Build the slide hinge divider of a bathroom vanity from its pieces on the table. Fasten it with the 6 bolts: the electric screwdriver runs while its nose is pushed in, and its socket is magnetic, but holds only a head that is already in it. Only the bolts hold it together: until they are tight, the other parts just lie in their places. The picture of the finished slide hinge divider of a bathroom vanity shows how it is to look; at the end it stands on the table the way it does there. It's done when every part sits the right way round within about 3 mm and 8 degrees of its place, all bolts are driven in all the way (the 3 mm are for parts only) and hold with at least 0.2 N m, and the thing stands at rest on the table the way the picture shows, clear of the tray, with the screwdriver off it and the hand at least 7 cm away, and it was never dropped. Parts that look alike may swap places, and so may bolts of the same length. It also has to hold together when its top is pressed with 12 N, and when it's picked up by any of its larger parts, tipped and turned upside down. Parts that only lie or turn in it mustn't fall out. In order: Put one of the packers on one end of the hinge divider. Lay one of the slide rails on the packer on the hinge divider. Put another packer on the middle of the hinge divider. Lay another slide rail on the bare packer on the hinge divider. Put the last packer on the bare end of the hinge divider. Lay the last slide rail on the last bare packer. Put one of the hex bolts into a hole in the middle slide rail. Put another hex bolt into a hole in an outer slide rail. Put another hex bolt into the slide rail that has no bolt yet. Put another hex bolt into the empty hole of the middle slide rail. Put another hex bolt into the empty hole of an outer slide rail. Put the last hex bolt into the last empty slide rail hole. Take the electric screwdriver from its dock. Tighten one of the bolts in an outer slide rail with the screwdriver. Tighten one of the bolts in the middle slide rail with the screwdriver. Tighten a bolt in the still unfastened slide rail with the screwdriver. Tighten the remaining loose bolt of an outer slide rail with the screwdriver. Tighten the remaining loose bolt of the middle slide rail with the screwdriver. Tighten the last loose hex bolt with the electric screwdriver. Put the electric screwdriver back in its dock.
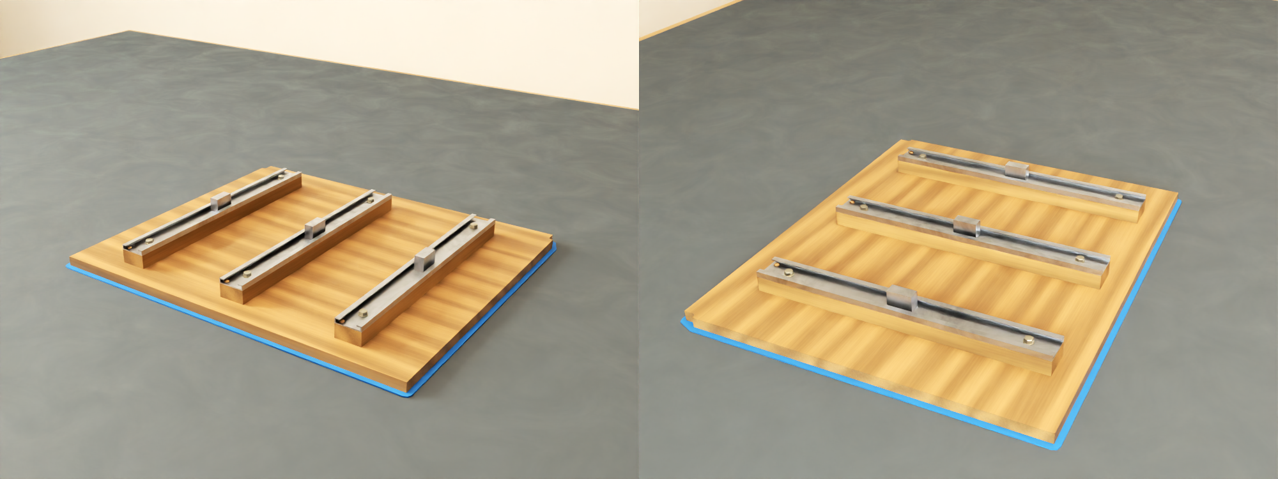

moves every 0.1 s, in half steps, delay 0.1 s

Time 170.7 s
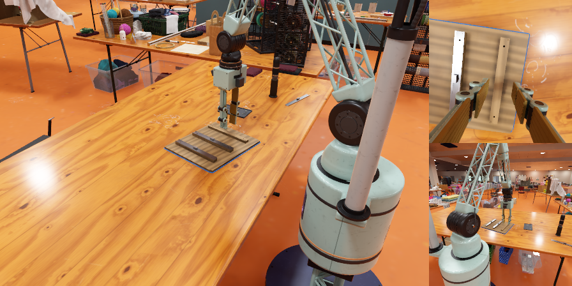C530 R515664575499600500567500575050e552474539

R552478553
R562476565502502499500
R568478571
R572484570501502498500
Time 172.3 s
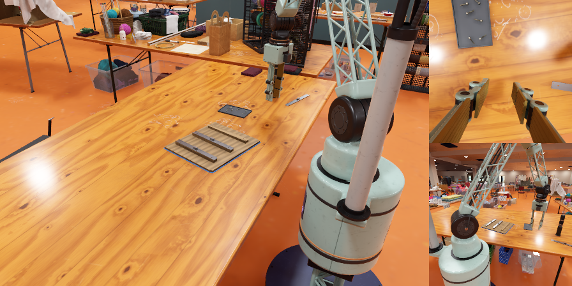C530 R575657634497600499569502573050e591479568

R573508574505502494500
R572510572
R570510573503502497500
R569512575
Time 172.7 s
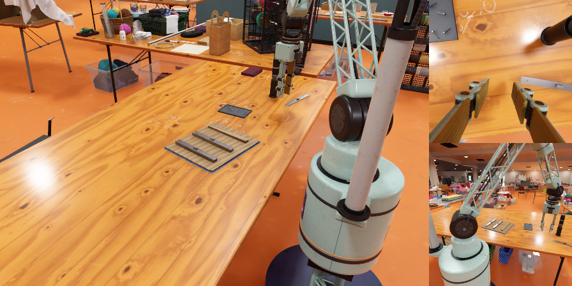C530 R591659650498600499569502572050e600485578

R567516576
R566520574
R565526570
R564530566505502496500
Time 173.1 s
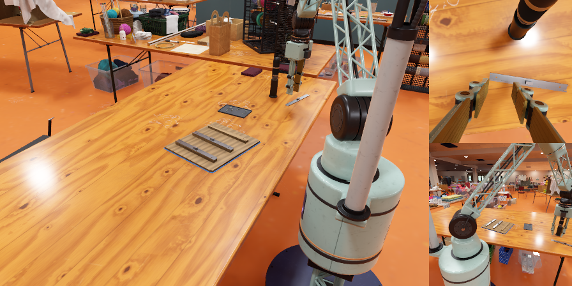C530 R604662664498600499570502572050e606491586

R552528553
R534518536
R517508520
R506504506
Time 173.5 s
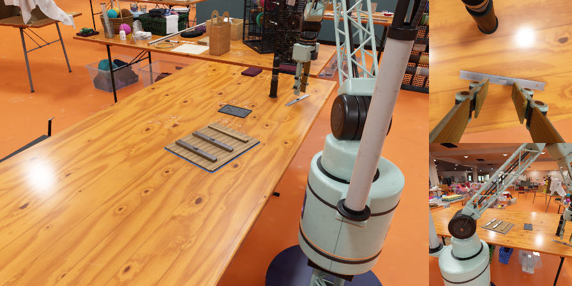C530 R615667676498600499570502571050e612498594

hold
hold
hold
hold
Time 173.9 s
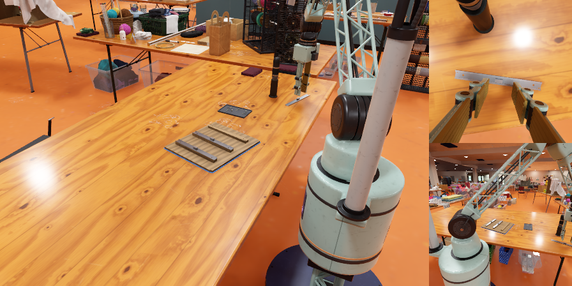C530 R615667677499600501570500571050e612498594

hold
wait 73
R500502500500500500482
R496510499
R489522499
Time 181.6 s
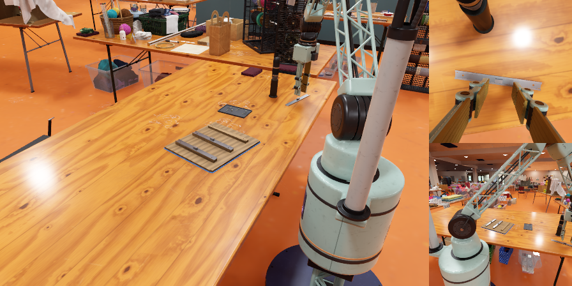C530 R615667677500600501570499571050e612498594

R489530499500502500500
R491530499
R496522499
R500514500
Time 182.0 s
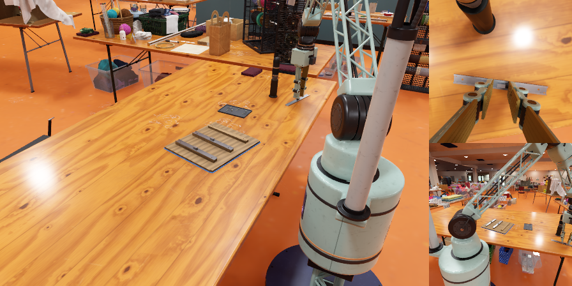C530 R613673676500600501571500570032e611501597

R502508499
R500506500
hold
hold
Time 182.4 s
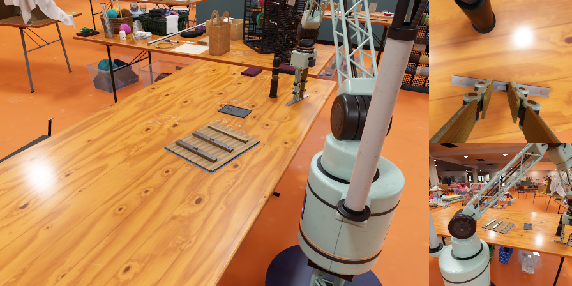C530 R613676676500600501571500570032e611502599

R500500500500500500468
hold
hold
hold
hold
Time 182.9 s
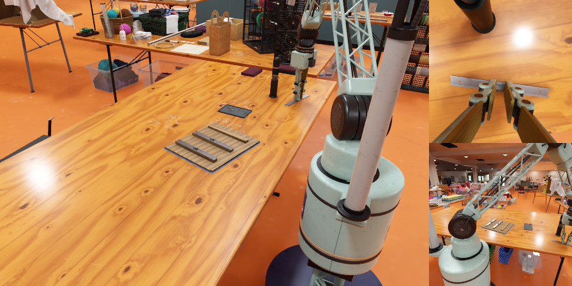C530 R613676676500600501571500570018e611503599

hold
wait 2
R500498500
R500492500
R500484500
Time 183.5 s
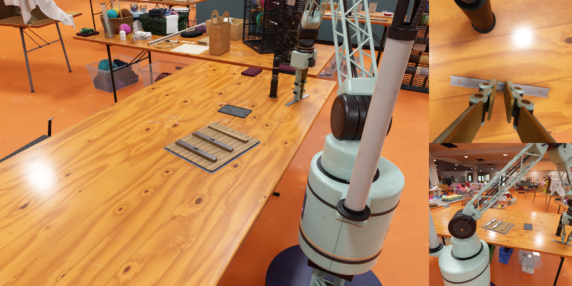C530 R613675676500600501571500570017e611502598

R501468502
R501458504
R501462504498500501500
R502478499
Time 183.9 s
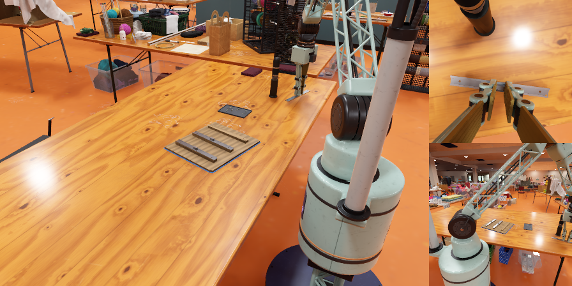C530 R613667677499600501571500570017e611499595

R502492499
R500496500
hold
hold
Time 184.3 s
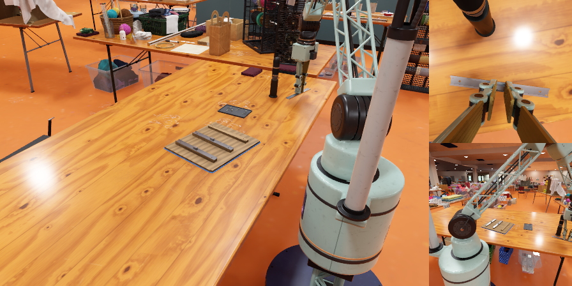C530 R614666677499600500571500570017e611498594

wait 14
R496496495500502500500
R490492488500504500500
R479486479502508499500
R465478467500514500500
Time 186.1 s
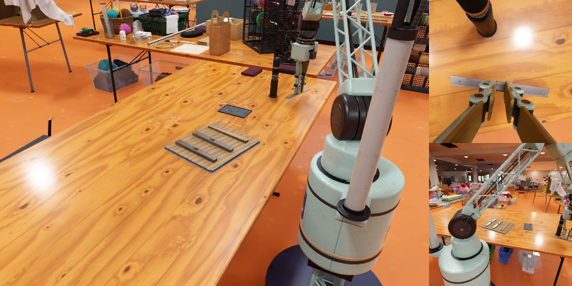C530 R612665675499600501573500569017e610497593

R451472454500522500500
R443470444498526501500
R436472434496528501500
R432478429496528501500
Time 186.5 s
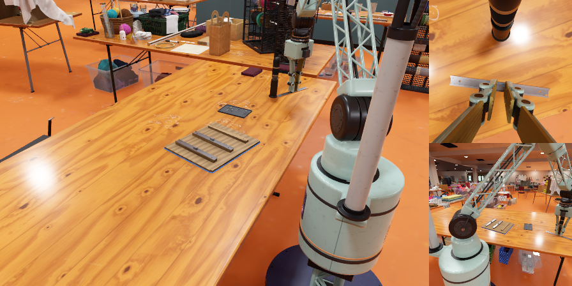C530 R601659664500600502583499555017e604490585

R429486425496530501500
R430490427496530501500
R430492429497530503500
R432494429495530504500
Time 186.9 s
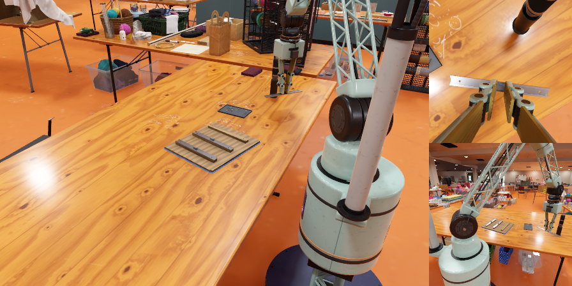C530 R583656646501600503595498532017e594481571

R432496429497530503500
R431500431497530503500
R429500432497530503500
R429498432497530503500
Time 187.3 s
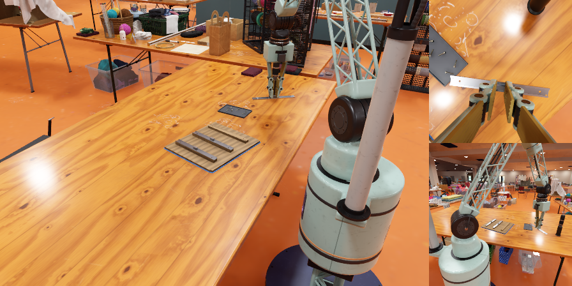C530 R568656631501600503600499509017e586476563

R428498430497530503500
R428498428497530503500
R428498430497530503500
R431498431495530504500
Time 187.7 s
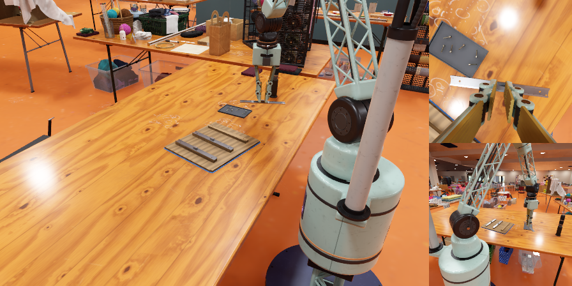C530 R552655615501600503599499485017e577473554

R431498433495528504500
R431502431497528503500
R432506429497530503500
R432508427497530505500
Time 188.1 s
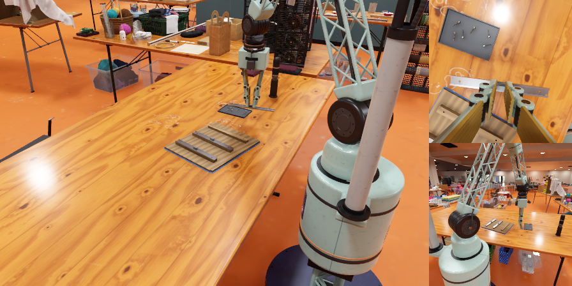C530 R539655602501600503594500466017e571472548

R430512427497530505500
R432520427497530503500
R435528430495528504500
R443532436495526504500
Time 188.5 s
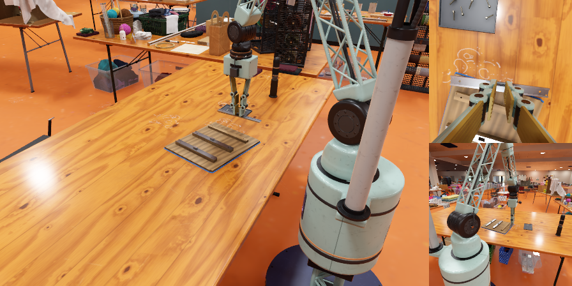C530 R522659584501600503582501443017e558472540

R455528449497522503500
R469522466497514503500
R482512482497508503500
R492506494
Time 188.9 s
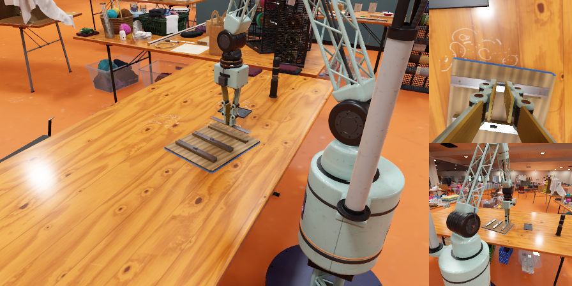C530 R514664576501600502575501433017e551474539

hold
hold
hold
hold
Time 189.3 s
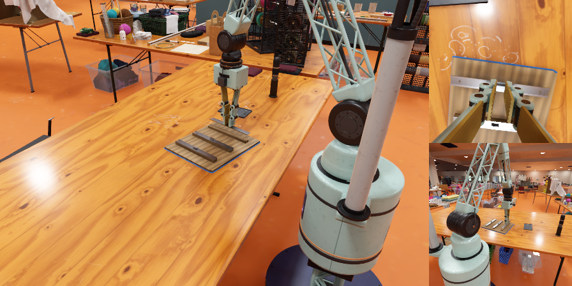C530 R514664576500600501574501433017e552474539

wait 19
R499500498
R496506495
R495514491
R493520490
R493520492501498502500
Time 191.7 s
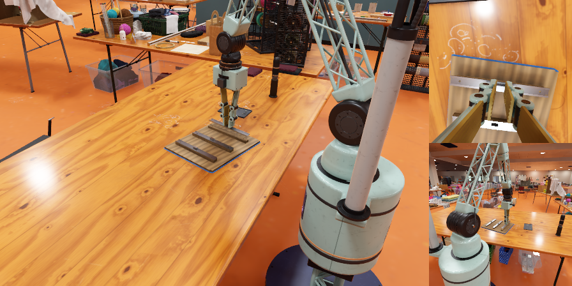C530 R514666574500600501574500433017e550475540

R494516495
R498512499
R500508500
R502508501
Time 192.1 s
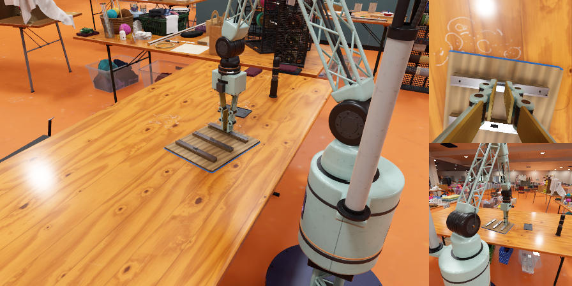C530 R512670573500600502575501434017e547477541

R501508502
R500508500
R500510500
hold
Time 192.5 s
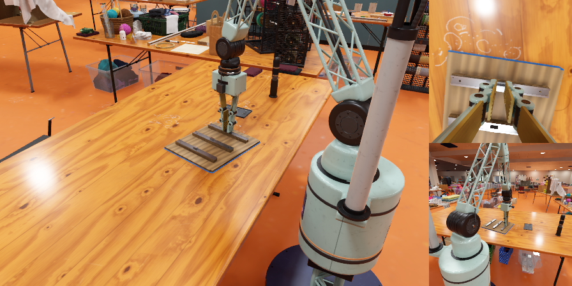C530 R513670573500600501575501434017e546478542

hold
hold
hold
hold
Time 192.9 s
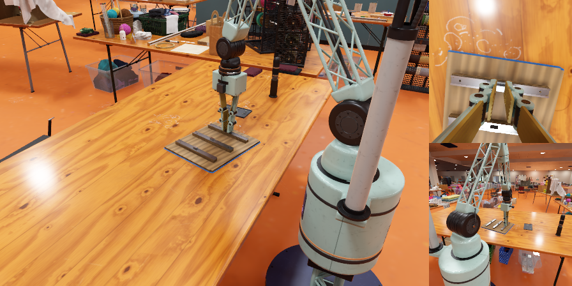C530 R513670573500600501575501434017e546478542

hold
hold
hold
hold
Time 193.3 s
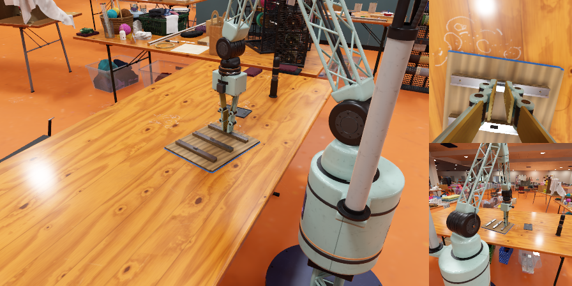C530 R513670573499600501575501434017e547478542

hold
hold
hold
hold
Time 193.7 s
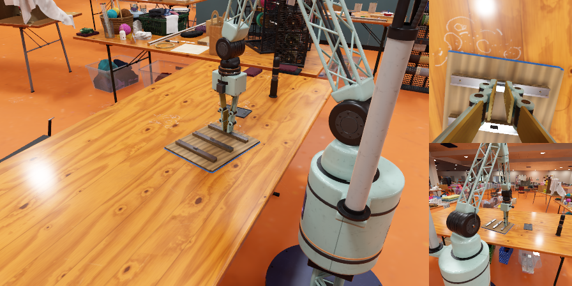C530 R513670573499600501575501434017e547478542

hold
hold
hold
R501508502500502500500
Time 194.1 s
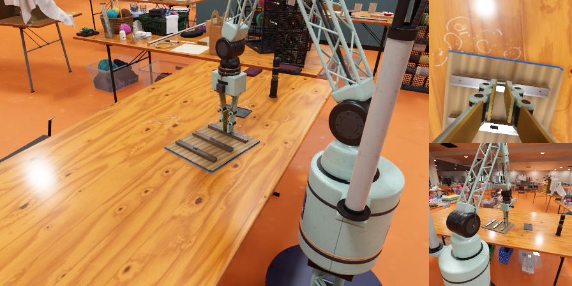C530 R513670573499600501575501434017e547478542

R501506504
hold
hold
hold
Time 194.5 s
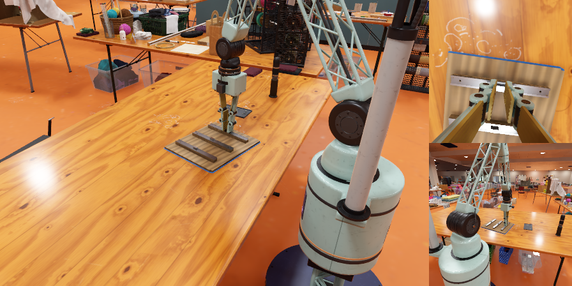C530 R513671574500600501574501433017e547478542

hold
R499502498
hold
hold
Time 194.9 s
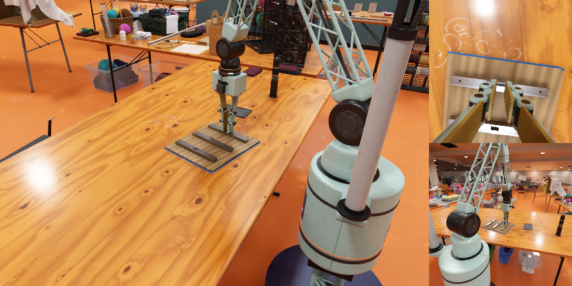C530 R513671574500600501574501433017e546478542

hold
R500502500
R502504499
hold
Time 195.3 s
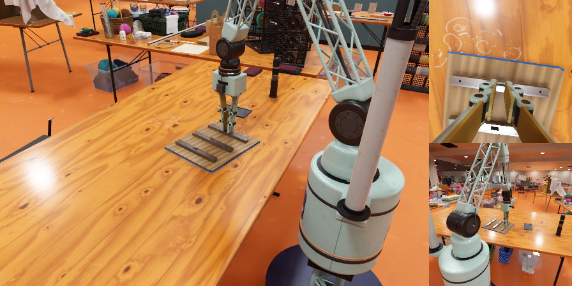C530 R513671574500600501574501433017e546478542

hold
hold
hold
hold
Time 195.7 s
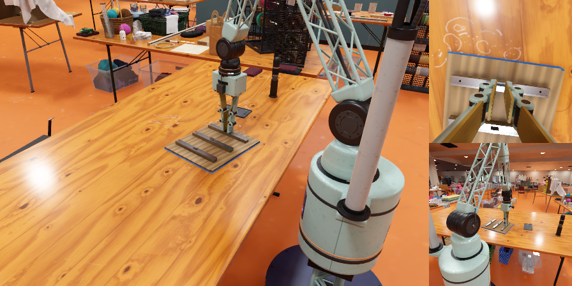C530 R513671574499600501574501433017e546478542

hold
hold
hold
hold
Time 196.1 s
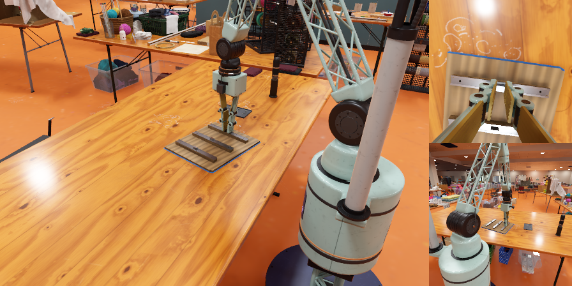C530 R513671574499600501574501433017e547478542

hold
hold
hold
hold
